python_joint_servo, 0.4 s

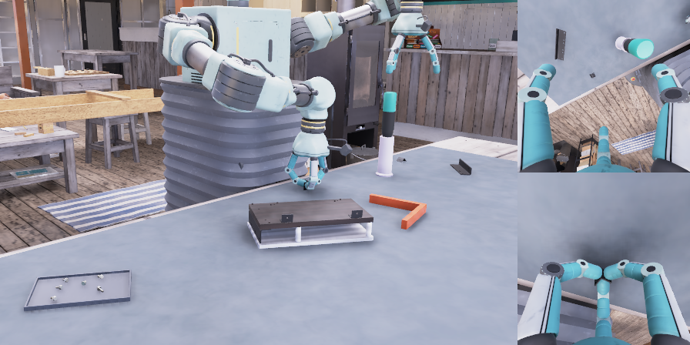R joints 77 18 -102 119 -137 100 -14, 342 -35 4, -5 -2 -100, -7 -100 3, 4, tips 0 -12 130, 8 4 130, -8 4 130. L joints 130 65 -107 120 -108 121 -78, 373 331 295, 0 0 -100, 0 -100 0, 142, tips 0 82 147, 71 -41 147, -71 -41 147. Torso joints 309. Base. Camera 1189 -981 389, -71 65 -26, 67 74 1
right.servo_j([1.339, 0.323, -1.772, 2.076, -2.385, 1.748, -0.248])
right.gripper.move(0.004)
right.move_thumb(0.000, -0.012, 0.130)
right.move_index(0.008, 0.004, 0.130)
right.move_middle(-0.008, 0.004, 0.130)
left.servo_j([2.260, 1.129, -1.876, 2.087, -1.891, 2.114, -1.354])
left.gripper.move(0.142)
left.move_thumb(0.000, 0.082, 0.147)
left.move_index(0.071, -0.041, 0.147)
left.move_middle(-0.071, -0.041, 0.147)
torso.move(0.309)
base.move(0.000, 0.000, 0.000)

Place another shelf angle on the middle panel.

right.servo_j([1.342, 0.328, -1.780, 2.102, -2.432, 1.740, -0.217])
right.gripper.move(0.000)
right.move_thumb(0.000, -0.008, 0.129)
right.move_index(0.003, 0.002, 0.127)
right.move_middle(-0.003, 0.002, 0.127)
left.servo_j([2.261, 1.128, -1.876, 2.088, -1.892, 2.114, -1.352])
